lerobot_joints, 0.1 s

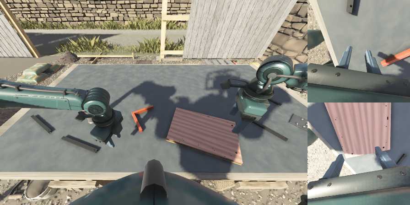R joints 113 70 -113 119 -84 85 -22, 385 -306 152, 0 0 -100, 94 -34 0, 80. L joints 98 46 -111 126 86 -74 151, 349 158 75, 0 0 -100, 95 -33 0, 34. Torso joints 326. Base. Head 0 43. Camera 112 0 499, 73 0 -68, 0 -100 0
{"right_j1.pos": 112.7, "right_j2.pos": 69.7, "right_j3.pos": -112.6, "right_j4.pos": 119.2, "right_j5.pos": -83.8, "right_j6.pos": 85.2, "right_j7.pos": -22.2, "right_grip.pos": 73, "left_j1.pos": 97.9, "left_j2.pos": 45.8, "left_j3.pos": -111.2, "left_j4.pos": 125.9, "left_j5.pos": 85.7, "left_j6.pos": -74.2, "left_j7.pos": 150.6, "left_grip.pos": 31, "t1.pos": 325.9, "forward.pos": 0.0, "left.pos": 0.0, "turn_left.pos": 0.0, "pan.pos": 0.1, "tilt.pos": 42.9}

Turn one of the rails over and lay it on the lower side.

{"right_j1.pos": 112.7, "right_j2.pos": 69.7, "right_j3.pos": -112.6, "right_j4.pos": 119.2, "right_j5.pos": -83.8, "right_j6.pos": 85.2, "right_j7.pos": -22.1, "right_grip.pos": 73, "left_j1.pos": 97.9, "left_j2.pos": 45.7, "left_j3.pos": -111.2, "left_j4.pos": 125.8, "left_j5.pos": 85.8, "left_j6.pos": -74.2, "left_j7.pos": 150.6, "left_grip.pos": 31, "t1.pos": 325.9, "forward.pos": 0.0, "left.pos": 33.0, "turn_left.pos": 0.0, "pan.pos": 0.0, "tilt.pos": 42.9}
